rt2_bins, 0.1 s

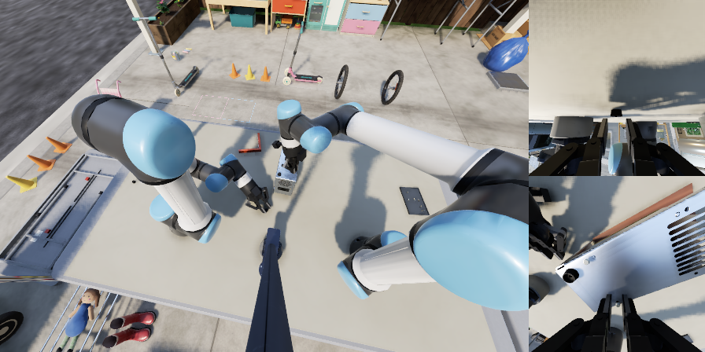R 325 -44 195, -13 -22 -97, 87 -50 0, 14. L 183 60 32, -46 -69 -56, 83 -56 0, 25. Camera -95 12 846, 48 9 -87, 18 -98 0

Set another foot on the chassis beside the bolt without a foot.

0 128 128 128 128 128 128 212 128 128 127 128 128 128 180
